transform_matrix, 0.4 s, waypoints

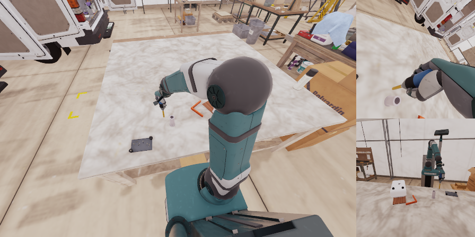R 533 169 257, -1 -12 -99, 89 45 -6, 27, tips 16 29 124, 24 72 125, 7 69 125. Base. Camera 13 161 801, 59 -10 -80, -17 -99 0
matrix: -0.452 0.892 -0.013 0.533 0.887 0.447 -0.116 0.169 -0.097 -0.064 -0.993 0.257; gripper: 0.027; thumb: 0.016 0.029 0.124; index: 0.024 0.072 0.125; middle: 0.007 0.069 0.125
base: 0.000 0.000 0.000

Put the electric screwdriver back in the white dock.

matrix: -0.352 0.936 -0.026 0.548 0.931 0.347 -0.113 0.113 -0.096 -0.064 -0.993 0.237; gripper: 0.012; thumb: 0.019 0.056 0.114; index: 0.021 0.054 0.120; middle: 0.007 0.059 0.122
